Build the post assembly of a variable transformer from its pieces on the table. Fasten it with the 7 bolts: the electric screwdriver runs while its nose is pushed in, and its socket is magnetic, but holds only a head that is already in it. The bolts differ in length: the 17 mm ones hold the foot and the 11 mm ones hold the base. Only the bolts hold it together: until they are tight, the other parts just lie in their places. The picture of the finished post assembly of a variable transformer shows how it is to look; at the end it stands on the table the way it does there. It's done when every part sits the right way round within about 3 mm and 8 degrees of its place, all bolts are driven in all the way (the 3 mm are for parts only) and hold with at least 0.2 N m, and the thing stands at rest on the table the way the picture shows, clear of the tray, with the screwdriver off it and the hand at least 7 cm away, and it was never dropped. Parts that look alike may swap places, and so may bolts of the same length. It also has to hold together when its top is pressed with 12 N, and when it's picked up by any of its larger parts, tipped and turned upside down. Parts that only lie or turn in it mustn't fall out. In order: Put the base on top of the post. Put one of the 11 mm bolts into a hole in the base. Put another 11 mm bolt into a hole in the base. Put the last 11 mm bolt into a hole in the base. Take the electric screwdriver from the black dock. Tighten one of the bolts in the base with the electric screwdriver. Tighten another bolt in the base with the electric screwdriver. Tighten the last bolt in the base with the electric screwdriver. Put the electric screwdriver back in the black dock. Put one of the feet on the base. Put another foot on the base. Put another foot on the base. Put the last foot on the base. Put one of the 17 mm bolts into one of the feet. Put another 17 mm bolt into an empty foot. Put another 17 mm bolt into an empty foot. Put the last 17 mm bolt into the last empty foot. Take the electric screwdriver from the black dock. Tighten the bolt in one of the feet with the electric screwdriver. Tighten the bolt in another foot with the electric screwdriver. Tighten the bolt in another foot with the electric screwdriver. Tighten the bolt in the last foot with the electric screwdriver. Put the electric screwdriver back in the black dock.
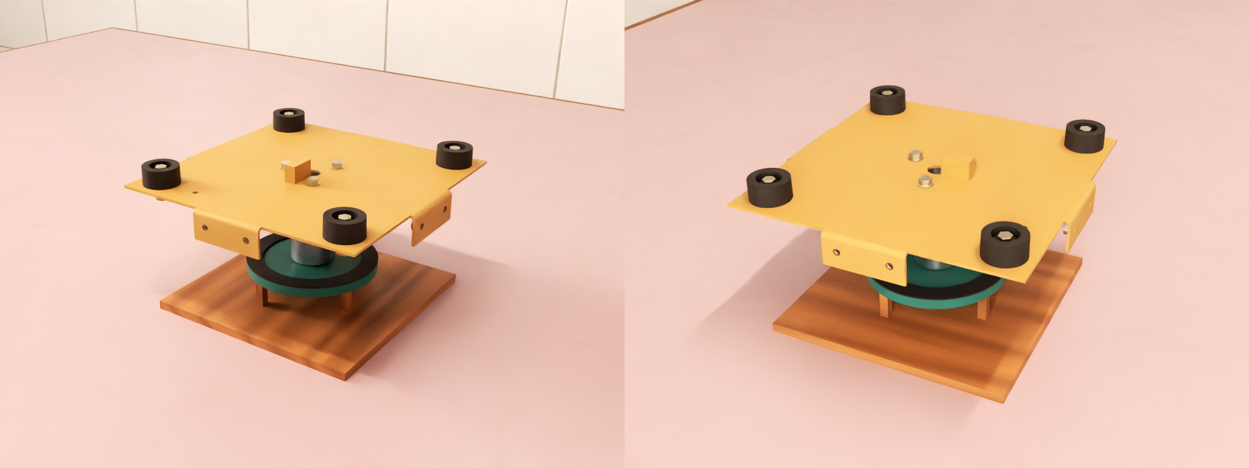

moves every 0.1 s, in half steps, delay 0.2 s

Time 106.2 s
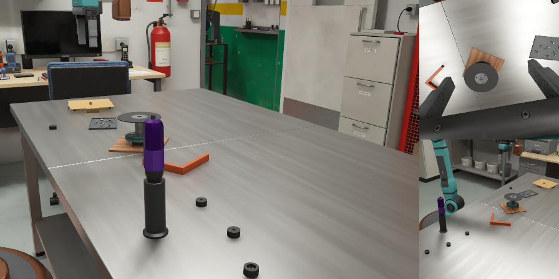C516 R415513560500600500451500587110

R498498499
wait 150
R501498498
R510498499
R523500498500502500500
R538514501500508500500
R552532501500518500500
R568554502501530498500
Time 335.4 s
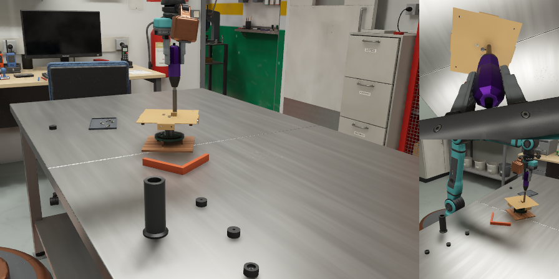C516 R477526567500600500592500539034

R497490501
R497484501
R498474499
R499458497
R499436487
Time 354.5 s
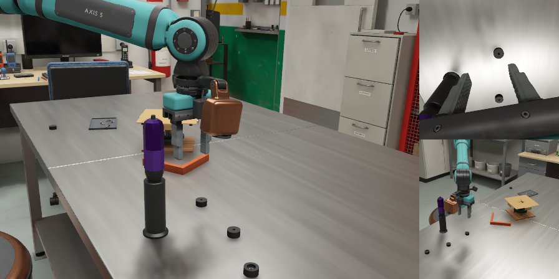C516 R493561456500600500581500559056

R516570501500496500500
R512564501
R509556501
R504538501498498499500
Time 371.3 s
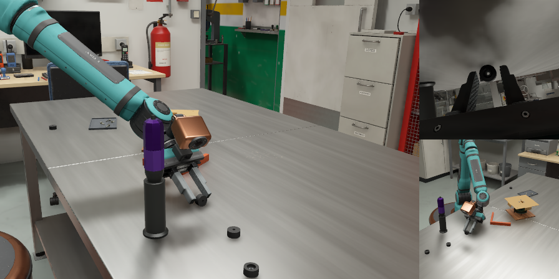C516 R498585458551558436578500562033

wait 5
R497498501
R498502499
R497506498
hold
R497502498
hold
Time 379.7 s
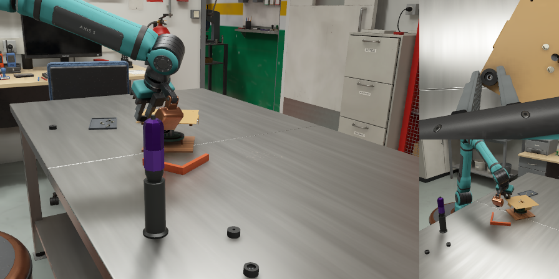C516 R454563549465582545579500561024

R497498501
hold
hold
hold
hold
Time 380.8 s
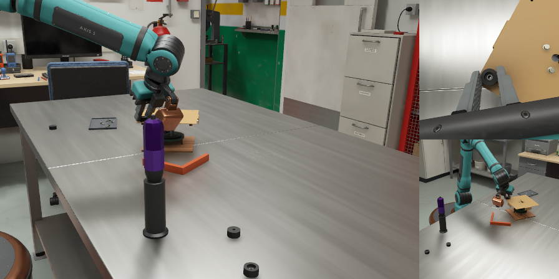C516 R454564549465582545579500561032

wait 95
R497490501
R497480501
R494468501
R492458502
R481456511498500496500
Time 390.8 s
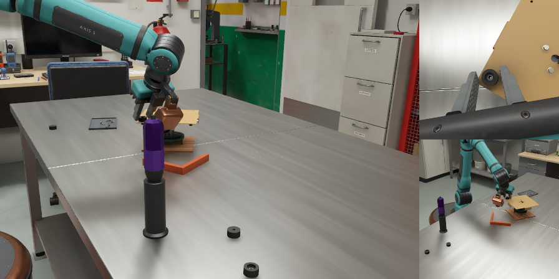C516 R454562549465582545579500561033

R463458523494500494523
R439470541491498492500
R417486555488498489500
R402502567486500488500
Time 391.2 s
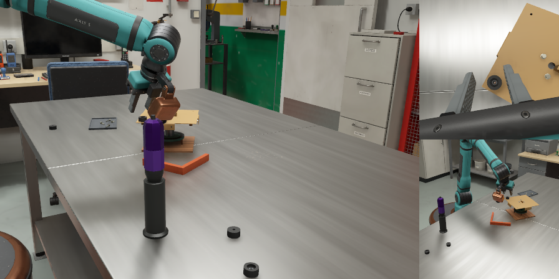C516 R451556550466583544579500561053

R393512570485500487500
R387516571483500486500
R383516573483500486500
R380516574481500485500
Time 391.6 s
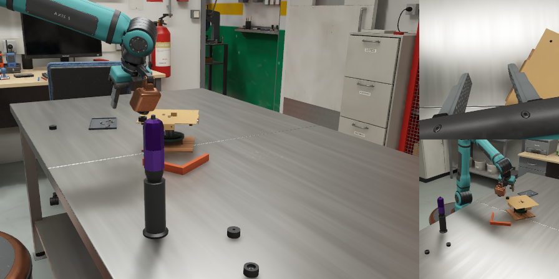C516 R437557560471588538579500561056

R382514575481500485500
R383514573481500485500
R384514572483500486500
R384514572483500486500
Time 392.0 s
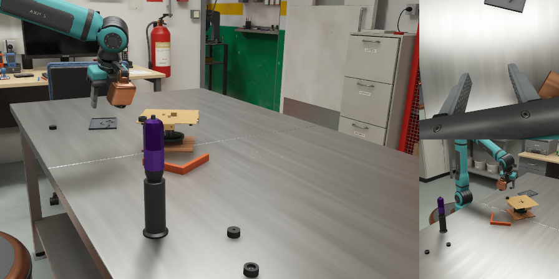C516 R419559571478593528579500562056

R384516572483500486500
R384514572483500486500
R383514573483500486500
R383514573485500487500
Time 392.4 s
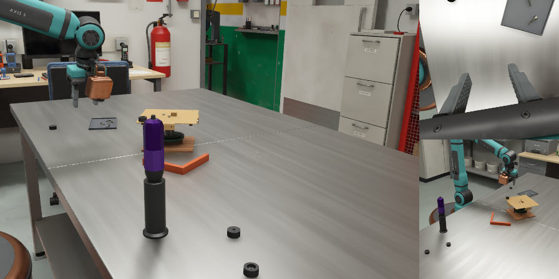C516 R402562583485597519579500561056

R383514573485500487500
R389516568485498487500
R401520561486498488500
R417526552488498489500
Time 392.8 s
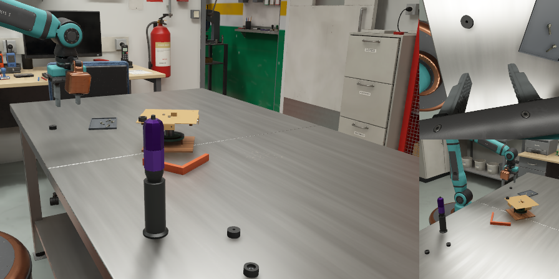C516 R385564594492599510579500561056

R433536542491500492500
R447546532492500494500
R459554525493500496500
R471554519
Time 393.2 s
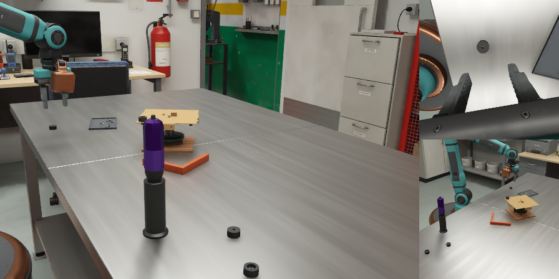C516 R372569602498600503578499562056

R482548512
R489532505
R494518501500500500500
hold
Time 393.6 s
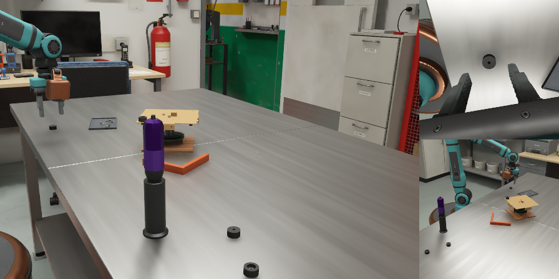C516 R368577605500600500578500562056

hold
hold
hold
hold
hold
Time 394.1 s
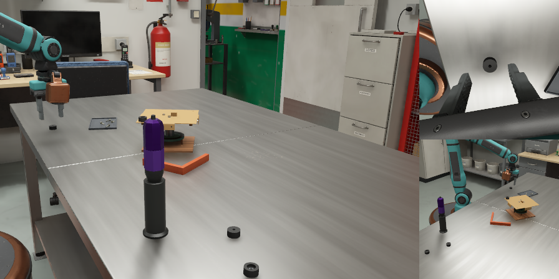C516 R367579605500600500578500562056

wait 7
R498498499498500499480
R498498499498500496500
R499498497493500493500
R499498497488500489500
R499498497483500486500
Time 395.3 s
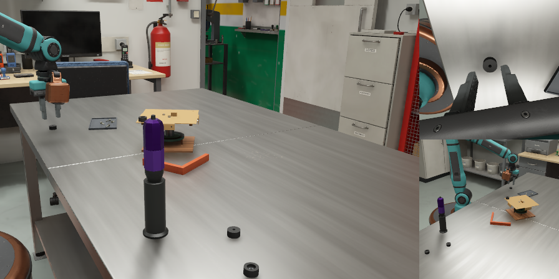C516 R367579605501600500578500562036

R499500497476500482500
R499500497471500475500
R499502497466500472500
R501502498462500470500
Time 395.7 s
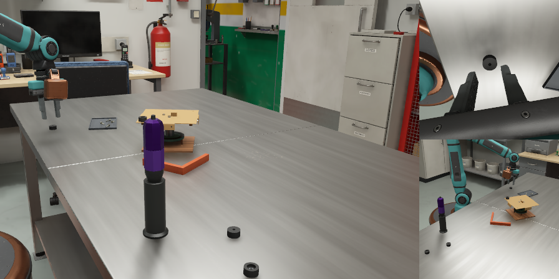C516 R367579605508599490578500562036

R501500498462502470500
R502500497461502469500
R502500497461502469500
R502500497461500469500
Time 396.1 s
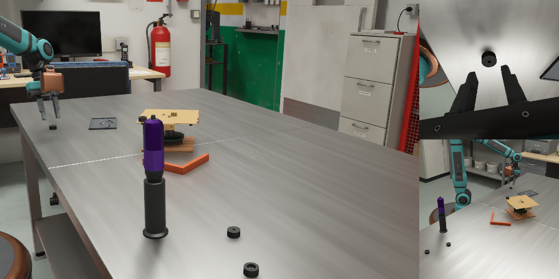C516 R367579604523593472579500562036

R501502498461500469500
R501502498461500469500
R501504498461500469500
R501506498464500471500
